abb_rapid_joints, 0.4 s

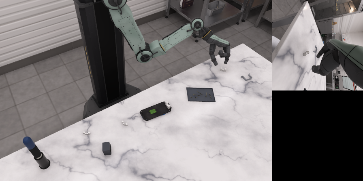R joints -67 16 109 -34 -79 -21, 433 483 81, 63 -22 -74, 39 92 6, 23, tips 19 27 148, 20 85 150, 8 53 90, -13 48 80. Torso joints 514. Camera 1016 -461 996, -55 34 -76, 53 85 0
MoveAbsJ [-67.4,16.2,109.4,-33.6,-79.2,-21.0], vmax, fine, tool0;
g_MoveTo 22.7;
Set_thumb [19.4,27.1,148.2];
Set_index [19.6,85.3,149.7];
Set_middle [8.4,52.5,89.6];
Set_ring [-13.3,48.2,79.5];
Set_torso [514.2];

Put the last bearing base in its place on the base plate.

MoveAbsJ [-73.1,25.8,90.8,-51.9,-85.0,-6.4], vmax, fine, tool0;
g_MoveTo 30.4;
Set_thumb [19.5,21.8,148.2];
Set_index [20.0,90.3,149.7];
Set_middle [8.3,52.5,89.7];
Set_ring [-13.2,48.2,79.6];
